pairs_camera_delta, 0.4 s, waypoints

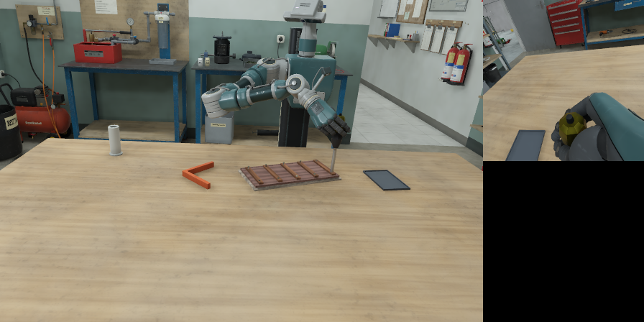R 342 -98 1202, 72 63 29, -1 43 -90, 0, tips 15 40 122, 24 48 123, 6 50 124, -10 44 55, -22 42 51. Base. Camera 527, 4 -92 -38

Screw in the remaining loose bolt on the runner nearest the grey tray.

position x=+0 y=+4 z=+3 rotation rx=+0.4 ry=+0.1 rz=+0.0 thumb thumb_x=+0 thumb_y=+29 thumb_z=-15 index index_x=-3 index_y=-9 index_z=-4 middle middle_x=-2 middle_y=-16 middle_z=-12 ring ring_x=+0 ring_y=-1 ring_z=+1 little little_x=+1 little_y=-1 little_z=+0 | base forward=+0 left=+0 turn_left=+0.0
